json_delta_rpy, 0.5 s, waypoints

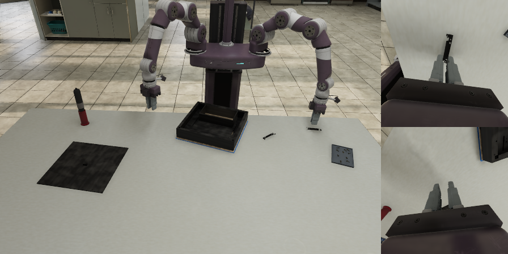R 419 -397 156, 0 0 -100, 50 87 -1, 20. L 352 479 54, 0 0 -100, 99 -10 0, 12. Base. Camera 1647 -126 877, -82 -5 -56, -6 100 0

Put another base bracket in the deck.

{"right": {"position": {"x": -0.1, "y": 0.2, "z": -0.3}}, "left": {"position": {"x": 2.9, "y": -2.1, "z": -42.0}, "rotation": {"roll": 0.0, "pitch": 0.1, "yaw": 0.5}}, "base": {"forward": 0.0, "left": 0.1, "turn_left": 0.0}}
